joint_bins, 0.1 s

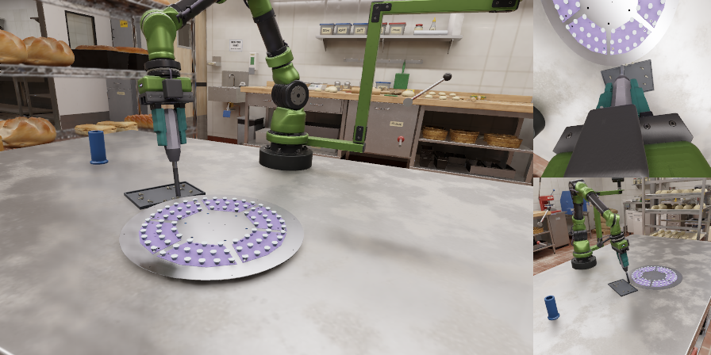R joints 36 24 19 101 -13 64 -100, 412 -111 130, 10 18 -98, 88 -48 0, 30. Camera 933 319 263, -88 -36 -30, -39 92 5

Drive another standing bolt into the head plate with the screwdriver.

128 128 128 127 128 128 128 0
